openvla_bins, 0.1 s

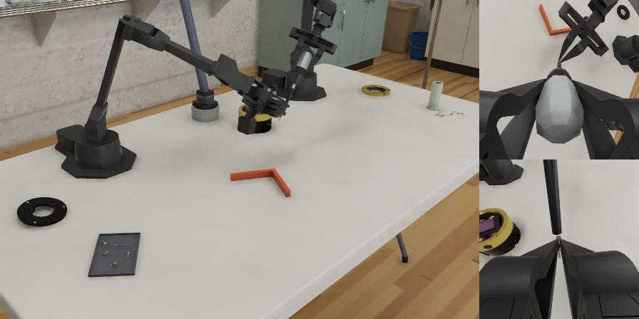R 122 -138 1562, 52 32 79, 73 31 -61, 2. L 191 -284 1576, -40 92 -2, -92 -40 1, 33. Camera 703, 2 -89 -45

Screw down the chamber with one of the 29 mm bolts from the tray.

128 128 128 128 128 128 0 128 128 128 128 128 128 111
